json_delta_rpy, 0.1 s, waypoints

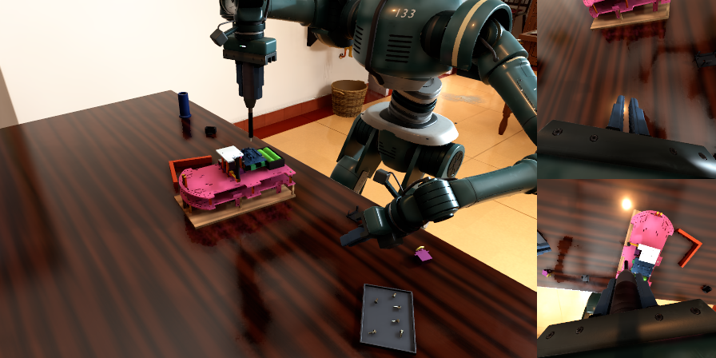R 489 -64 315, 0 1 -100, 34 -94 0, 31. L 475 255 79, 23 -65 -72, -90 14 -41, 10. Base. Camera 1031 685 634, -53 -67 -51, -78 62 0

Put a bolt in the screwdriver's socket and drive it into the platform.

{"right": {"position": {"x": 27.6, "y": -74.9, "z": -23.0}, "rotation": {"roll": -0.2, "pitch": 0.0, "yaw": -0.1}, "grip": 0.00}, "left": {"position": {"x": 31.4, "y": 94.9, "z": -15.8}, "rotation": {"roll": 25.9, "pitch": -0.1, "yaw": -21.1}}, "base": {"forward": 0.1, "left": 0.7, "turn_left": 0.0}}
